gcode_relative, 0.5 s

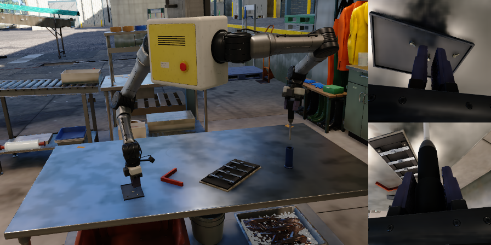R 510 -218 330, -26 0 -96, -1 -100 0, 34. L -173 216 43, 5 -1 -100, -38 -92 0, 10. Base. Camera -1060 -1007 819, 68 67 -31, 69 -72 -5

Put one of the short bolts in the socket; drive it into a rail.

T1 G91 G1 X0.0 Y0.0 Z0.0 A0.0 B0.0 C0.0 S0.4
T2 G91 G1 X-3.2 Y1.3 Z-1.0
